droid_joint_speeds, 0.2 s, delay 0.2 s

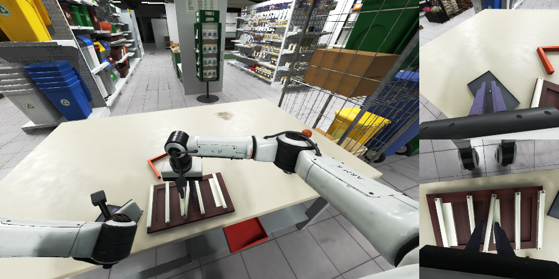R joints 74 14 -85 83 -106 89 -96, 470 -23 28, 0 -1 -100, 25 97 -1, 28. L joints 86 32 -122 125 -146 101 139, 451 234 47, 61 43 -67, 57 -82 0, 13. Torso joints 318. Base. Head -16 38. Camera 153 -24 540, 76 -22 -61, -27 -96 0

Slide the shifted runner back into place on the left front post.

[-0.01, 0.03, 0.01, 0.03, 0.00, -0.03, 0.00, 1.00, 0.00, 0.00, 0.00, 0.00, 0.00, 0.00, 0.00, 0.90, 0.000, 0.000, 0.000, 0.00, 0.00, 0.00]
